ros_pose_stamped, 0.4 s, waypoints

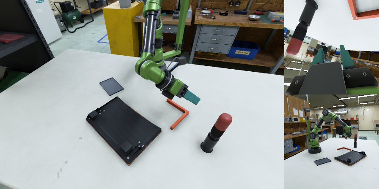R 434 -105 165, 42 68 -60, -89 17 -42, 45. Camera 678 -441 542, -65 33 -69, 47 88 -2
pose: {position: {x: 0.4341, y: -0.1051, z: 0.1647}, orientation: {x: -0.637, y: 0.630, z: 0.102, w: 0.433}}
gripper: {position: 0.0453}

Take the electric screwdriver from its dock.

pose: {position: {x: 0.4782, y: -0.1036, z: 0.2110}, orientation: {x: -0.792, y: 0.524, z: -0.021, w: 0.311}}
gripper: {position: 0.0582}
